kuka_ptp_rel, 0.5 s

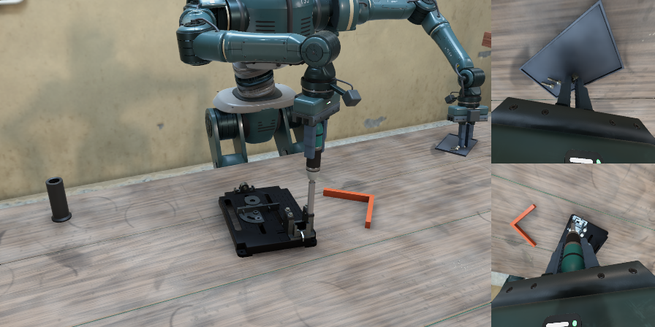R joints 90 22 -85 60 -93 94 8, 595 -161 234, 2 0 -100, 50 -87 1, 30. L joints 22 90 -59 88 -84 43 157, 348 553 18, 20 -6 -98, 30 95 0, 9. Torso joints 396. Base. Camera 1364 -634 655, -82 34 -45, 38 92 0

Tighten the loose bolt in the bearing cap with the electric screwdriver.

R: PTP_REL {A1 0.01, A2 0.03, A3 0.00, A4 0.07, A5 0.00, A6 0.00, A7 0.04}
R: GRIP(0.0)
L: PTP_REL {A1 4.89, A2 -7.19, A3 2.81, A4 -4.36, A5 -10.88, A6 18.26, A7 5.57}
L: GRIP(9.7)
